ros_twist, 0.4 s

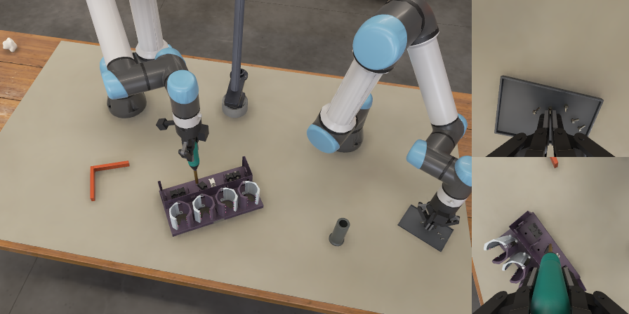R 381 -57 969, -1 1 -100, -100 8 1, 36. L 387 708 789, 7 -1 -100, 24 97 0, 3. Camera 1122 219 2011, -58 -11 -81, -19 98 0

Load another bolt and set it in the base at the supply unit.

right_twist: {linear: {x: 0.000, y: 0.000, z: -0.010}, angular: {x: 0.00, y: 0.00, z: 0.00}}
right_gripper: {position: 0.026}
left_twist: {linear: {x: -0.002, y: -0.018, z: 0.077}, angular: {x: -0.07, y: 0.01, z: 0.07}}
left_gripper: {position: 0.000}
